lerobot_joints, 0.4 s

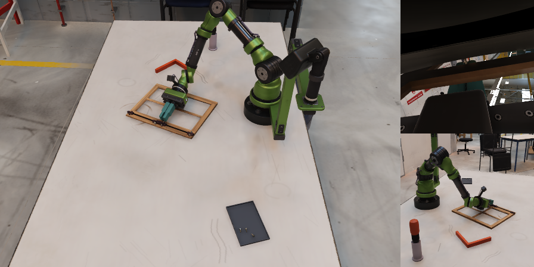R joints 47 55 33 120 64 55 1, 413 89 42, 40 87 -30, -91 42 1, 6. Camera 219 1229 1043, 3 -72 -69, -100 -4 -1
{"j1.pos": 46.5, "j2.pos": 54.7, "j3.pos": 32.9, "j4.pos": 120.0, "j5.pos": 63.8, "j6.pos": 55.3, "j7.pos": 0.5, "grip.pos": 6}

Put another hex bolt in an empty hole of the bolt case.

{"j1.pos": 46.4, "j2.pos": 55.4, "j3.pos": 32.7, "j4.pos": 119.7, "j5.pos": 63.9, "j6.pos": 55.1, "j7.pos": 0.0, "grip.pos": 0}
